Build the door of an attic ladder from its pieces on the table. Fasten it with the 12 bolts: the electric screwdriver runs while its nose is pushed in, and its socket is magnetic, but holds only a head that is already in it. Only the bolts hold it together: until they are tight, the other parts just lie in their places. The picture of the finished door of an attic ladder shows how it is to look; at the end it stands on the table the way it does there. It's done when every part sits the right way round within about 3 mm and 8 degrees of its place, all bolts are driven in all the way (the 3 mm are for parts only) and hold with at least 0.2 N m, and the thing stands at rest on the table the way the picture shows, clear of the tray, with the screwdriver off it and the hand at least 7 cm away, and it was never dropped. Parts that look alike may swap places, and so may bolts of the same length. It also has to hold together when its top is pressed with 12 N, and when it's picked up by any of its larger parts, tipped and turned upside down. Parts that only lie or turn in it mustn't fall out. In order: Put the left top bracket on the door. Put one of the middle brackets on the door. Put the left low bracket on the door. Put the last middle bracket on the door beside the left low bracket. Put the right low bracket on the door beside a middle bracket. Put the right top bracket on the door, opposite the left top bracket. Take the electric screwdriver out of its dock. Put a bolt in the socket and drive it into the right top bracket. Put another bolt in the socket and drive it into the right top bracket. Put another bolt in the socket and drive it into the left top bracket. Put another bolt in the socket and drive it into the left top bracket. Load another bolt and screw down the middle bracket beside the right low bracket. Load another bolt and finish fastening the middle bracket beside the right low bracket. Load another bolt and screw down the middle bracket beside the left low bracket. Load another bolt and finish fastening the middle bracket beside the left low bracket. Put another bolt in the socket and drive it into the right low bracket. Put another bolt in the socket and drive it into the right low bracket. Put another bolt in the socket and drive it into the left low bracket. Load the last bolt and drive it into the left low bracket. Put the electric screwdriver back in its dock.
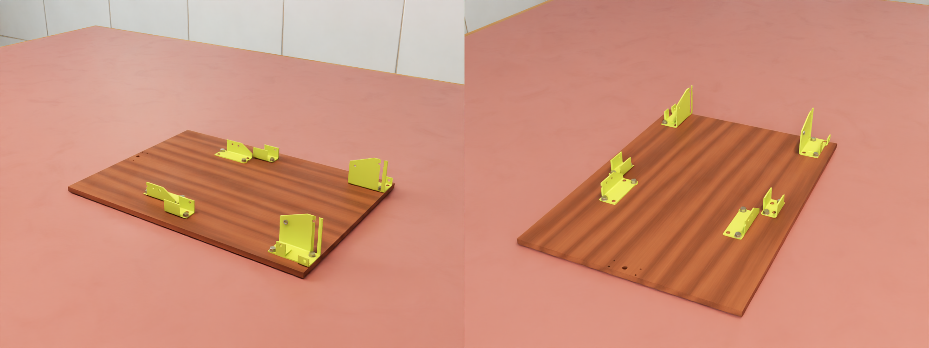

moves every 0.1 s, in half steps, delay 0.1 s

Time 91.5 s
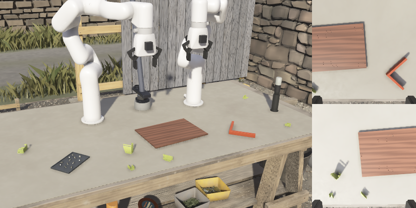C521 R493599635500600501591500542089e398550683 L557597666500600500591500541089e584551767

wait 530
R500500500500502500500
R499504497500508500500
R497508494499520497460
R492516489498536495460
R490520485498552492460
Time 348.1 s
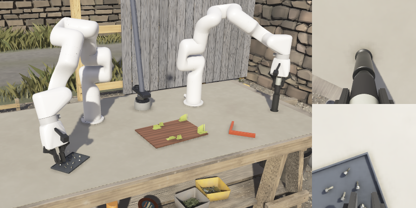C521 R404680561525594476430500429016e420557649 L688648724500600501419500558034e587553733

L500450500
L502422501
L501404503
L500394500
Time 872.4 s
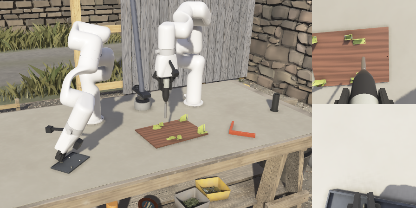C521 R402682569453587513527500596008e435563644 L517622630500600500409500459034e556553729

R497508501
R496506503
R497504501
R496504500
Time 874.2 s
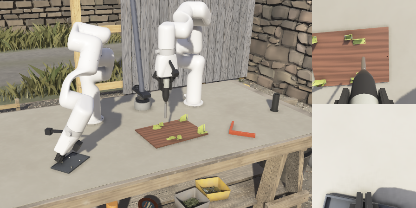C521 R401684569453587513526500597002e435563643 L517622630500600500409500459034e556553729

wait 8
R499500502
hold
hold
R498498499
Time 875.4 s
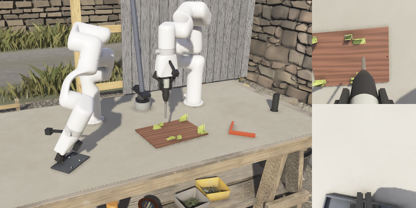C521 R401684569453587513526500597002e435563643 L517622630500600500409500459034e556553729

R500496500
R500492500
R500486500
R503478499501500498500
R512464500500500496500
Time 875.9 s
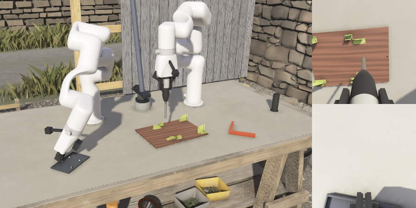C521 R401682569453587513526500597002e434562645 L517622630500600500409500459034e556553729

R530454500502498492500
R551450503508494486500
R572456506510492478500
R587464507511490472500
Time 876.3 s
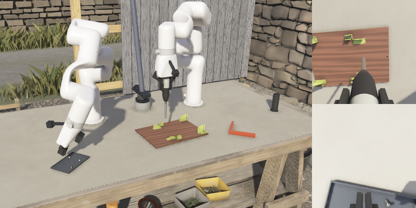C521 R409672570460590514523495597002e431558651 L517622630500600500409500459034e556553729

R601478512513488468500
R609488514514486467500
R608496516512488466500
R606500519510488465500
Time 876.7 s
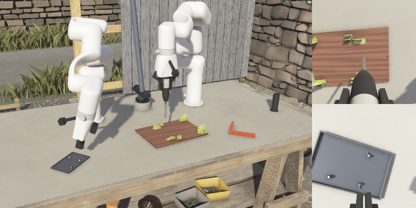C521 R429668572479596519512483598002e431556653 L517622630500600500409500459034e556553729

R606500527509486464500
R605498528508486461500
R603500532505486462500
R602500535505488462500
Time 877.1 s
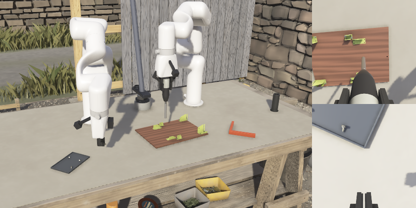C521 R451668578502597524497476597002e431556655 L517622630500600500409500459034e556553729

R603498541503486461500
R595498543502488463500
R597498551501488462500
R594500554501488462500
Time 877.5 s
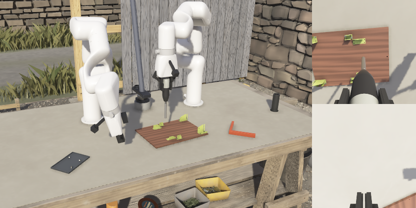C521 R472667586524593527481477595002e430554657 L517622630500600500409500459034e556553729

R592498557499488461500
R589500563496488461500
R586500563495490463500
R582502563495492463500
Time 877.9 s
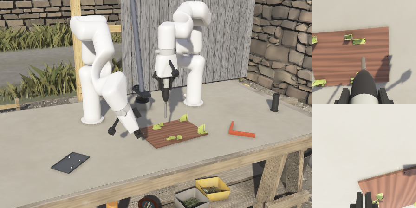C521 R491667599546584529467486593002e430553661 L517622630500600500409500459034e556553729

R577504563496492466500
R573504563496494470500
R562500553495496479500
R548498540496498486500
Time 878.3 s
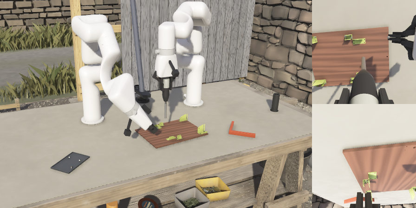C521 R506667611562573529460497592002e432553663 L517622630500600500409500459034e556553729

R539496533
R525498521499500497500
R514498512
R504500505
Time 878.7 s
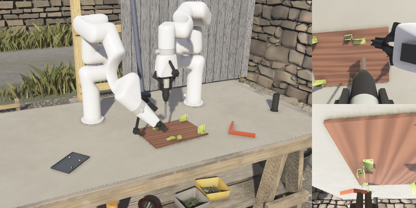C521 R514666617565570529459500591002e433552664 L517622630500600500409500459034e556553729

hold
hold
hold
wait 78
R502500505 L500498500500506500500
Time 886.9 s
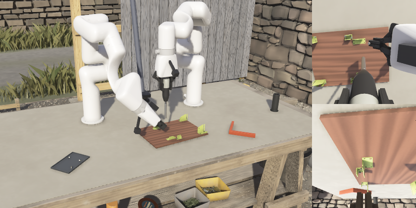C521 R514666617565570529459500591002e433552664 L517622630500600500409500459034e556553729

R501498514 L500498500500512500500
R500496530 L501498498500522500500
R499494538 L501498498500534500500
R498494540 L500498500500540500500
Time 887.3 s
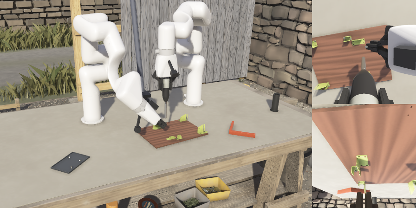C521 R514666623565570529459500591002e431551667 L517622629500600500404500474034e556553729

R498492533 L500498500500540500500
R497494521 L500498500500532500500
R499498513 L500498500499522502500
R500498504 L499498502499512502500
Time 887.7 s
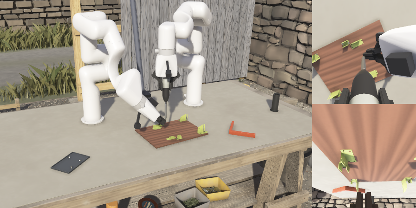C521 R514665628565570529459500591002e430550671 L517622629500600500400500497034e557553729

hold
hold
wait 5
R498498499
R498496499 L500498500500502500500
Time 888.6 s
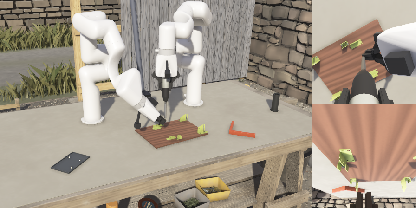C521 R514665628565570529459500591002e429550671 L517622630500600500400500498034e557553729

hold
R498496499
R498494499
R501494498
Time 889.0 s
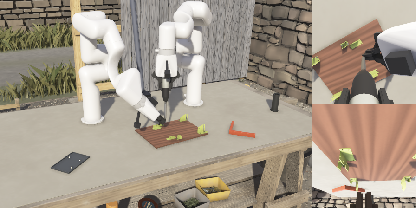C521 R513664628565570529459500591002e429550672 L517622630500600500400500499034e557553729

R500496500
hold
R500498500
hold
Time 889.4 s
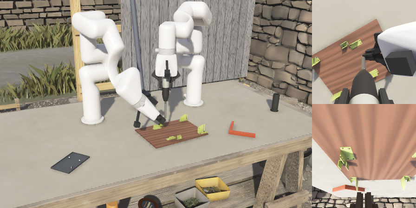C521 R513663628565571529459500591002e429550672 L517622630499600500400499499034e557553729

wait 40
R500500500500500500510
hold
hold
hold
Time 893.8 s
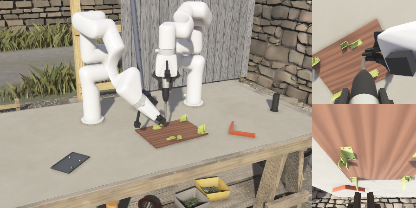C521 R513663627565571529459500591017e429550672 L517622630500600500400500499034e557553729

R497500501 L499494497
R494498499
R489496494
R486494492
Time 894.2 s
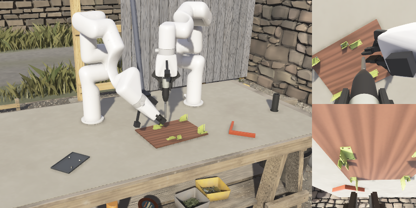C521 R513663627565571529459500591016e428549673 L517622629500600500400500499034e557553729

R487494495 L501498498500498500500
R490496497498498499500 L503498495
R493500501493492496500 L509498480500492500500
R495502504483484493500 L518500460500484500500
